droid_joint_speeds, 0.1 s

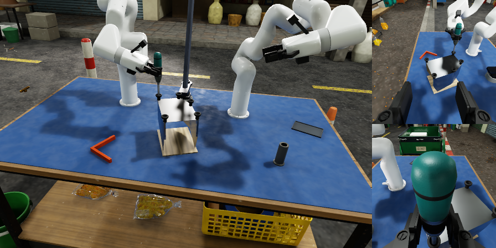R joints 12 -36 -5 156 74 73 -116, 333 -88 322, 0 95 -32, 100 0 0, 34. L joints 72 -23 -91 97 44 103 -102, 472 360 470, 0 -94 -34, -100 0 0, 62. Camera 1356 196 705, -84 -11 -53, -15 99 4

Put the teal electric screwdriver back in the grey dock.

[0.00, 0.00, 0.00, 0.00, 0.00, 0.00, 0.00, 0.73, 0.00, 0.00, 0.00, 0.00, 0.00, 0.00, 0.00, 0.30]
